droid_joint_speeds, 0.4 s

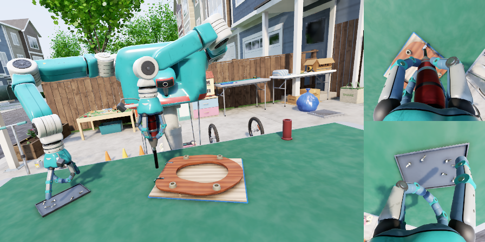R joints 65 74 -99 101 -98 51 -36, 398 -410 46, 0 0 -100, -20 -98 0, 0, tips 0 -5 110, 78 0 121, 0 6 110, -75 0 122. L joints 102 10 -98 69 -70 66 -42, 444 -71 189, -1 -5 -100, -42 -90 5, 28, tips 0 24 122, 18 0 122, 0 -18 123, -24 0 122. Torso joints 487. Base. Camera 1055 -23 382, -96 8 -25, 12 99 -12

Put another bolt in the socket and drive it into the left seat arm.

[0.05, 0.08, 0.07, 0.04, 0.36, -0.03, 0.20, 1.00, 0.000, 0.000, 0.000, 0.000, 0.000, 0.000, 0.000, 0.000, 0.000, 0.000, 0.000, 0.000, -0.02, 0.15, 0.00, 0.14, 0.08, -0.19, 0.71, 0.89, 0.000, 0.000, 0.000, 0.000, 0.000, 0.000, 0.000, 0.000, 0.000, 0.000, 0.000, 0.000, 0.008, 0.000, 0.000, 0.000]
